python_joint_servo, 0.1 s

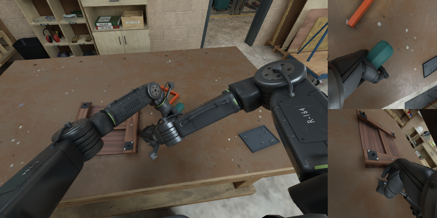R joints 90 24 -123 116 32 -46 79, 427 12 40, 0 -1 -100, 73 68 -1, 3, tips 15 29 90, 15 51 92, 6 37 59, -8 34 54, -18 33 48. L joints 62 1 -72 51 94 -71 74, 502 -144 67, -64 -70 -31, -46 2 89, 0, tips 13 -38 97, 18 -20 92, 6 -34 63, -8 -32 62, -19 -31 61. Torso joints 687. Base. Camera 133 -11 594, 65 -8 -76, -12 -99 0
right.servo_j([1.563, 0.412, -2.144, 2.017, 0.552, -0.803, 1.385])
right.gripper.move(0.003)
right.move_thumb(0.015, 0.029, 0.090)
right.move_index(0.015, 0.051, 0.092)
right.move_middle(0.006, 0.037, 0.059)
right.move_ring(-0.008, 0.034, 0.054)
right.move_little(-0.018, 0.033, 0.048)
left.servo_j([1.075, 0.012, -1.254, 0.889, 1.636, -1.231, 1.288])
left.gripper.move(0.000)
left.move_thumb(0.013, -0.038, 0.097)
left.move_index(0.018, -0.020, 0.092)
left.move_middle(0.006, -0.034, 0.063)
left.move_ring(-0.008, -0.032, 0.062)
left.move_little(-0.019, -0.031, 0.061)
torso.move(0.687)
base.move(0.000, 0.000, 0.000)

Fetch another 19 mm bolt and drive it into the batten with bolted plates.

right.servo_j([1.600, 0.470, -2.144, 2.124, 0.549, -0.836, 1.402])
right.gripper.move(0.004)
right.move_thumb(0.014, 0.028, 0.090)
right.move_index(0.015, 0.051, 0.091)
right.move_middle(0.006, 0.037, 0.061)
right.move_ring(-0.009, 0.034, 0.055)
right.move_little(-0.018, 0.033, 0.049)
left.servo_j([1.082, 0.014, -1.259, 0.899, 1.632, -1.236, 1.303])
left.move_thumb(0.021, -0.054, 0.090)
left.move_index(0.022, -0.004, 0.075)
left.move_middle(0.006, -0.034, 0.059)
left.move_ring(-0.009, -0.034, 0.055)
left.move_little(-0.018, -0.033, 0.050)
torso.move(0.685)
